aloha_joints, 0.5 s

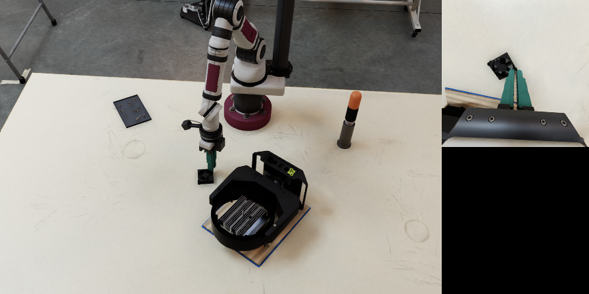R joints 20 31 130 -5 22 -92, 283 -100 34, 0 0 -100, -91 40 0, 5. Camera 1338 30 1267, -68 -6 -73, -9 100 0
[0.343, 0.538, 2.273, -0.086, 0.377, -1.598, 0.06]

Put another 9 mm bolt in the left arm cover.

[0.248, 0.392, 2.199, -0.186, 0.625, -1.794, 0.00]
